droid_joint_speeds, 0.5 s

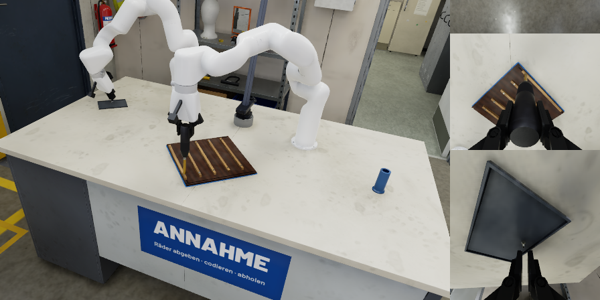R joints 74 -19 -145 130 -39 56 -29, 117 -726 45, -41 9 -91, -23 -97 0, 8. L joints 31 35 9 70 -6 75 41, 565 -57 220, 1 1 -100, 0 -100 -1, 35. Camera 1533 415 805, -81 -26 -52, -35 93 7

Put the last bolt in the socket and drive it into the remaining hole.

[0.01, -0.05, -0.01, 0.01, -0.05, -0.03, 0.05, 0.90, 0.00, -0.01, 0.00, 0.02, 0.00, -0.01, 0.00, 1.00]
